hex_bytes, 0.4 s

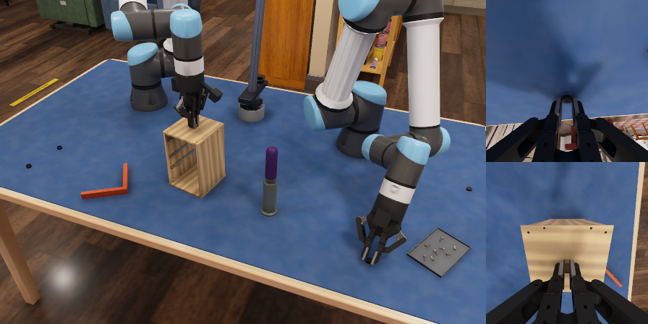R -139 624 1051, 0 100 0, -53 0 -85, 7. L 322 818 730, -30 86 -40, 80 0 -60, 15. Camera 845, 0 59 81, 100 0 0

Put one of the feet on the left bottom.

800800800800800800B237CD7FF7A1800800800FFF
